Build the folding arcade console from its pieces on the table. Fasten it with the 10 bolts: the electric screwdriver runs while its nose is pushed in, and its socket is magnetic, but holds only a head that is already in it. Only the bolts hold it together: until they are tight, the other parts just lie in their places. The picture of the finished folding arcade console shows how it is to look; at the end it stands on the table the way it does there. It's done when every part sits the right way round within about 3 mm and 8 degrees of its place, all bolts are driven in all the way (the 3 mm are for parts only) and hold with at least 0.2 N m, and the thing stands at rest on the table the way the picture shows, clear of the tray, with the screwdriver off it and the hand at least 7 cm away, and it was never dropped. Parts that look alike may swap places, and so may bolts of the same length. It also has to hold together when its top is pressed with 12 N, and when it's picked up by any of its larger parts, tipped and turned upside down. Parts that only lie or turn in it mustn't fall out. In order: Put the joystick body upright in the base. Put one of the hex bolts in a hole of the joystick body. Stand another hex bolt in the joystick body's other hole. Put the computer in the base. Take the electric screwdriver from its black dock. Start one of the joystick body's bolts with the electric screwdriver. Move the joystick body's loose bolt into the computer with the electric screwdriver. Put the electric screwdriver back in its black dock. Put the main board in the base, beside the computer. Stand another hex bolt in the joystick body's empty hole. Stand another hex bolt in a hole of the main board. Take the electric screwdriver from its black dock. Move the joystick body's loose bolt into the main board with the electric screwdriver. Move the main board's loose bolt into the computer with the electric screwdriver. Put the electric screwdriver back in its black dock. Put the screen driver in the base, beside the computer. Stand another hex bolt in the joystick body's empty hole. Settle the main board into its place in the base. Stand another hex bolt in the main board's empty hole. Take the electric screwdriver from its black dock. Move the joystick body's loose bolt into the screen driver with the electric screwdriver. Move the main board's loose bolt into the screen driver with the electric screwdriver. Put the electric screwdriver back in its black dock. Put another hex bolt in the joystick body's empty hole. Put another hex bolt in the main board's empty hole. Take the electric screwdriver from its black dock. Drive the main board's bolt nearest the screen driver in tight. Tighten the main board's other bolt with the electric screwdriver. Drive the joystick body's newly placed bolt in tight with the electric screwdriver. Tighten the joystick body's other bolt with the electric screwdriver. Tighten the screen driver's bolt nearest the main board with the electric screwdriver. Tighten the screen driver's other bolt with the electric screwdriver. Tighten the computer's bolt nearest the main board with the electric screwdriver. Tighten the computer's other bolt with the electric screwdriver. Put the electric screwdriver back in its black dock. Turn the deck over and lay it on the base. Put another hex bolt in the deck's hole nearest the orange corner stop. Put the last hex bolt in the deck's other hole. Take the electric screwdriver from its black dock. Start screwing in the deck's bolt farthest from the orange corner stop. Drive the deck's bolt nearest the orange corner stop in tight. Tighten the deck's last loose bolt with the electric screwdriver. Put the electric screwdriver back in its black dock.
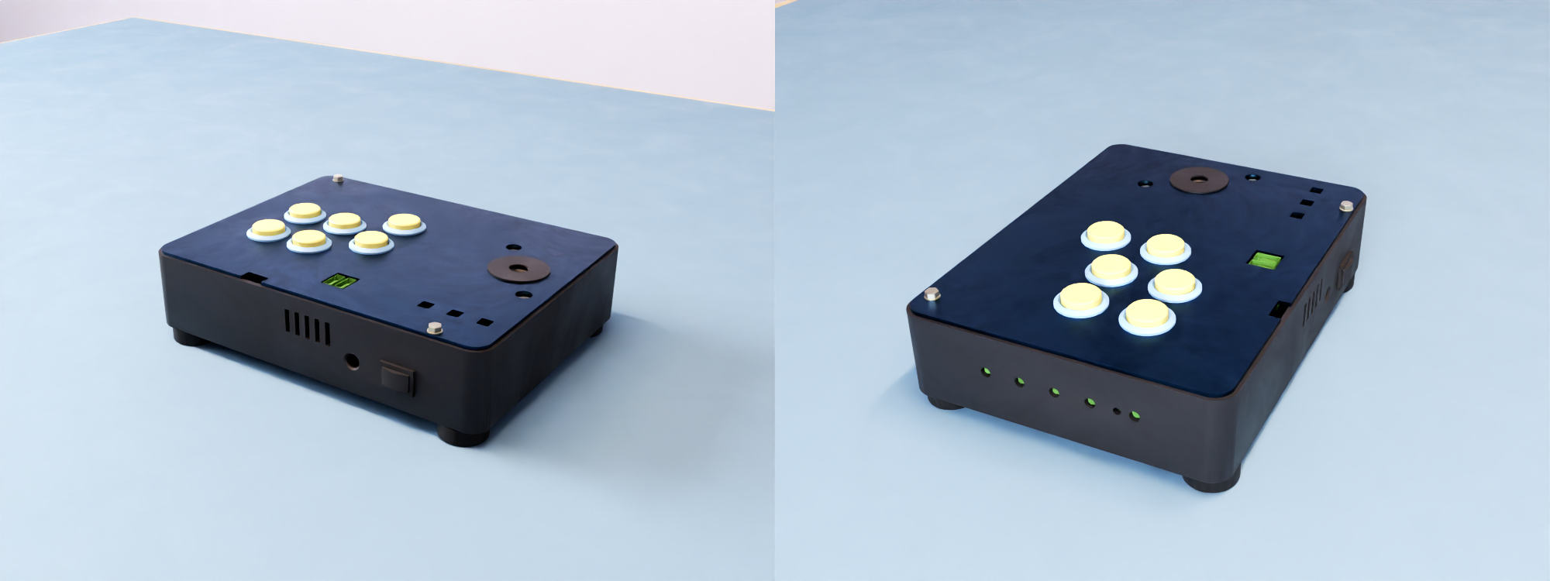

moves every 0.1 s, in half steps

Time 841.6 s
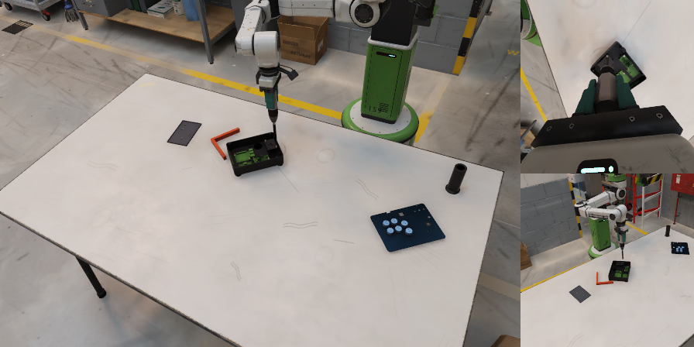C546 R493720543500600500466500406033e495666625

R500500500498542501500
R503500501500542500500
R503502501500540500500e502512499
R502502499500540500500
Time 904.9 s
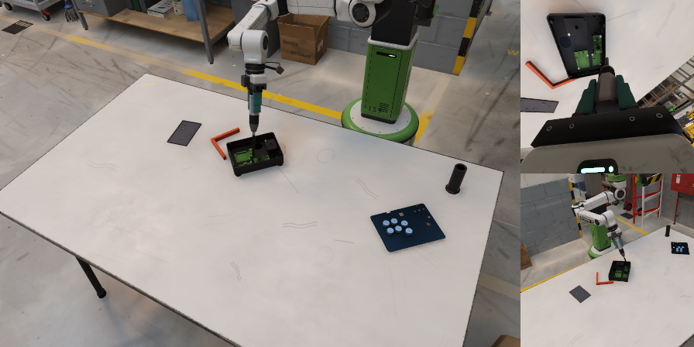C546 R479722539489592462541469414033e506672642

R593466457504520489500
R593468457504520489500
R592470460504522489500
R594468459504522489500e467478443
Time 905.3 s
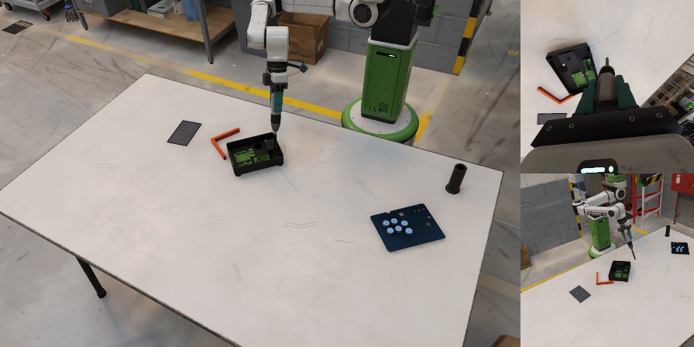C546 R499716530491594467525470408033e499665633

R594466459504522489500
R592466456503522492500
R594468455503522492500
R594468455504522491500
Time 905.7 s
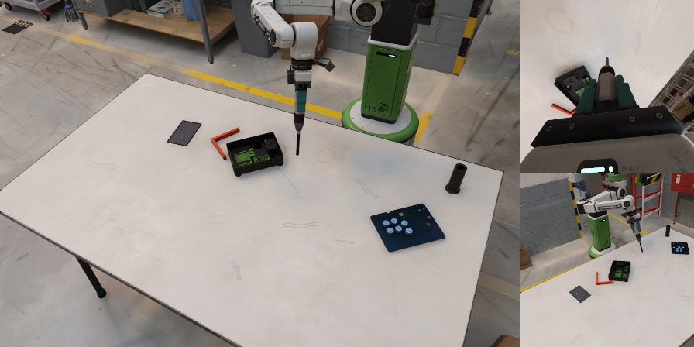C546 R519709520492595471507471404033e491659616

R592470456504522489500
R593470457504522491500
R592470460504522491500
R592468460503522492500
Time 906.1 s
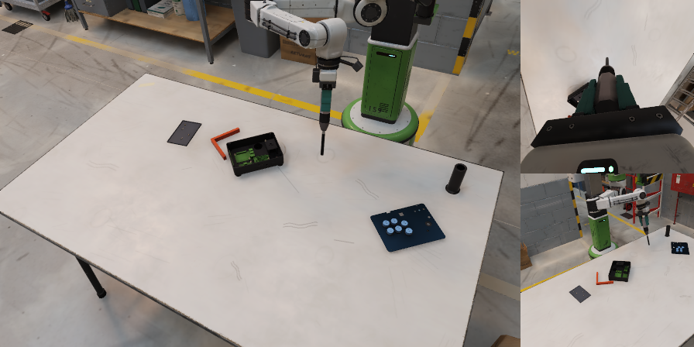C546 R539703511494597476490475404033e487651590

R592468460504524494500
R595466457505524493500
R594466455505524493500
R591466454504524494500
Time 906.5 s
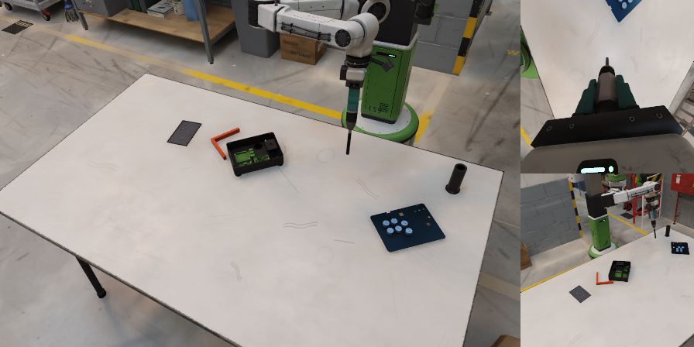C546 R559696502494598481472480406033e492643562

R592468456504522494500
R595472461504522494500
R597478466504524494500
R601484469505524493500
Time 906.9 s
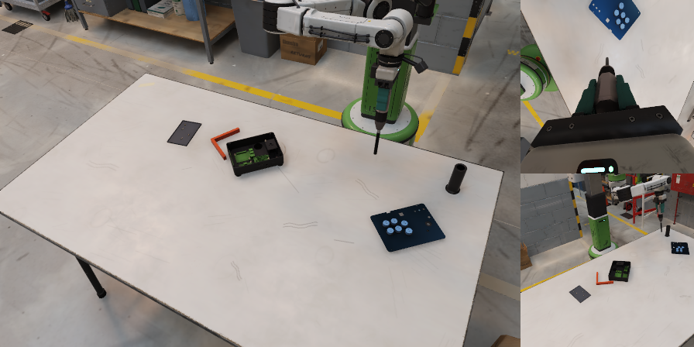C546 R579692494496599485455485412033e504636538

R604490472506524495500
R605496478504526496500
R605502482504526496500
R605506487504524496500
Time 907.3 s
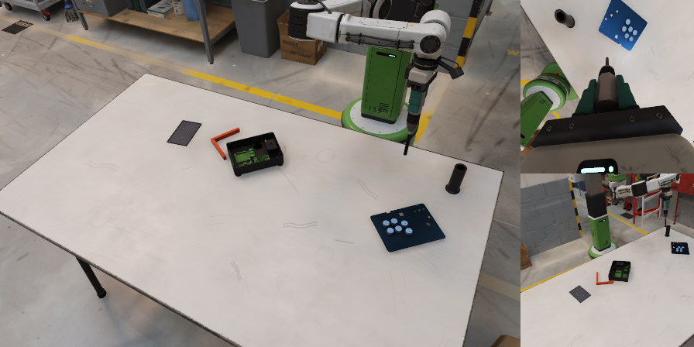C546 R602692489497600491439491422033e522633519

R605512490504524496500
R601520496504524496500e587516442
R600524499506524495500
R598526499507524496500
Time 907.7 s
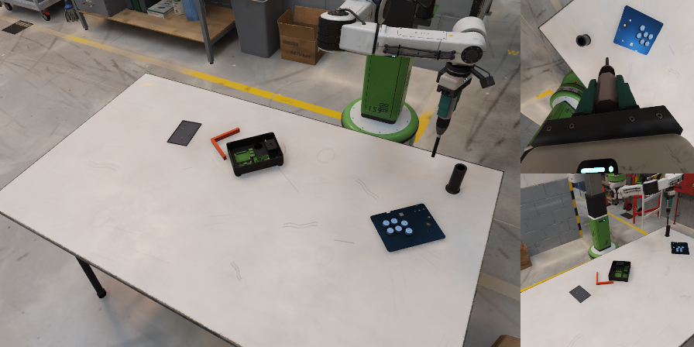C546 R624697488498600496425496434033e541635506

R597526500505522497500
R592524500504522498500
R583522500504520498500
R567522500504516498500
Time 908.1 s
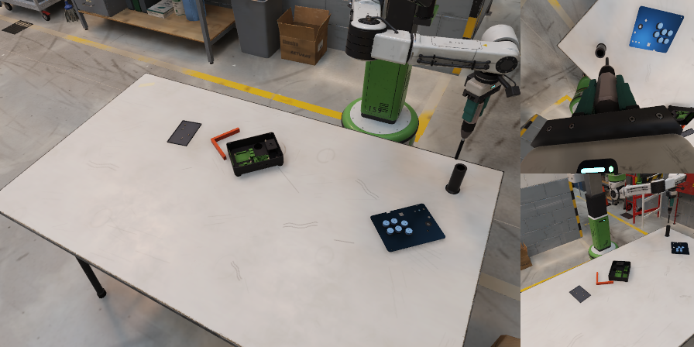C546 R643703488499600500416499446033e560639499

R544524498504510498500
R521522498
R507516501499502498500
R501506502
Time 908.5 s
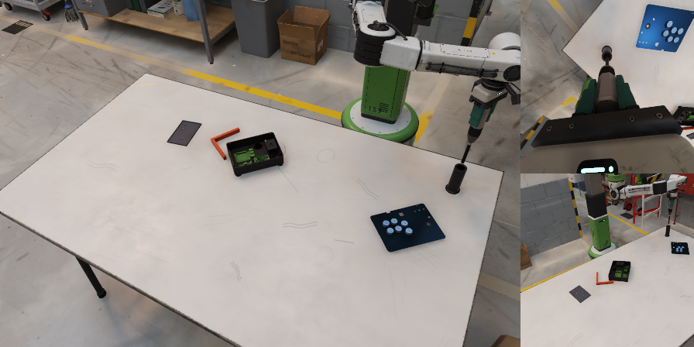C546 R647707487500600501414500449033e565642497

hold
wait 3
R500498500
R500512500
R501528502
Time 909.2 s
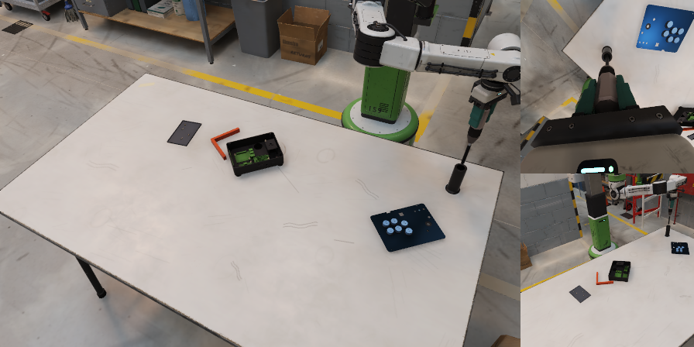C546 R647708487500600500414500449033e565643497

R501552502
R501572502
R503578501
R503572501
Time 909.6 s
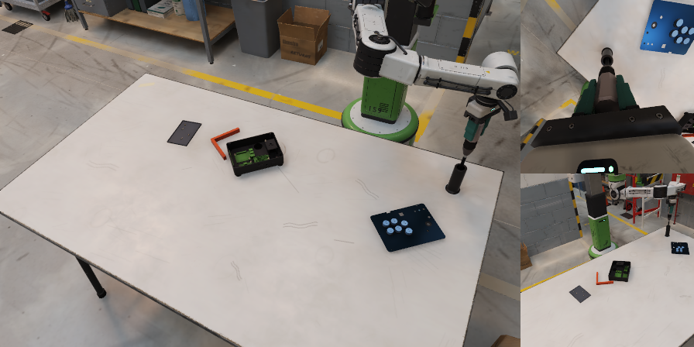C546 R647723487500600500414500449033e566651496

R500560500
R498548501
R498538501
R500530500
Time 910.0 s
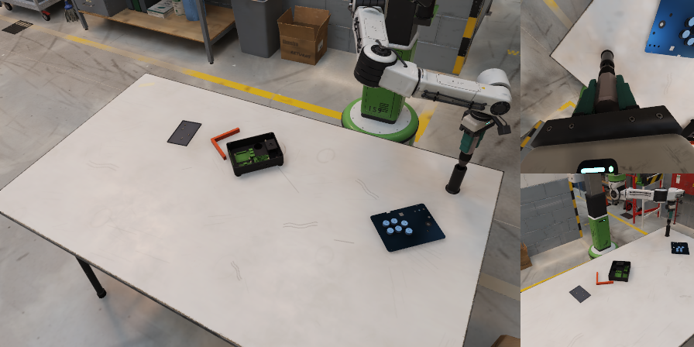C546 R647734487500600500414500449033e567657495

R500524500
R500518500
R500508500
hold
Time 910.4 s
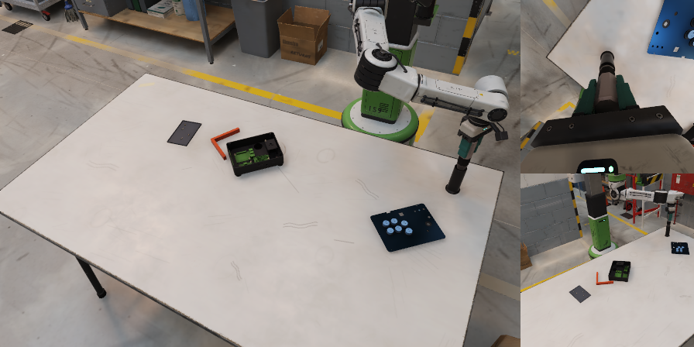C546 R647739487500600501414500449033e568660495

hold
hold
hold
R500500500500500500517
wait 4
